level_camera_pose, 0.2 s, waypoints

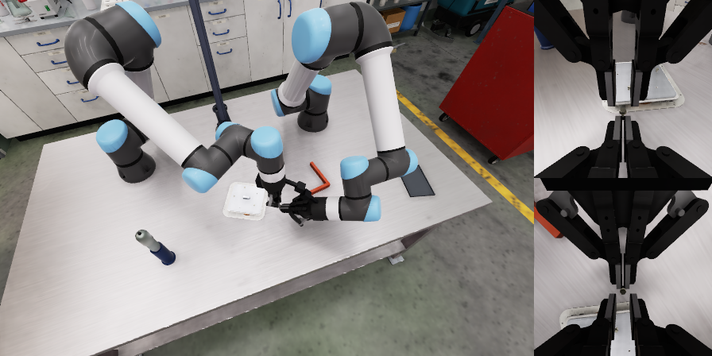R 8 713 414, 9 100 -4, -28 -1 -96, 14. L 41 753 404, -87 42 25, 27 0 96, 2. Camera 829, -3 81 58, 100 4 0
R502678354509600496472499404014 L510688351413542525527500596002

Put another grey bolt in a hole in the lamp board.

L510688351413542525527500596000
